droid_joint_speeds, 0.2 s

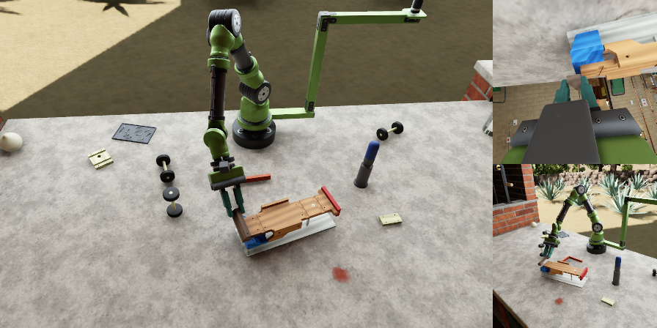R joints 52 22 30 124 78 21 54, 451 -94 872, 67 21 -71, -29 96 1, 24. Camera 1060 -115 1685, -70 6 -71, 7 100 1

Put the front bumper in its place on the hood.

[0.11, 0.05, 0.09, 0.05, 0.38, 0.03, -0.46, 1.00]
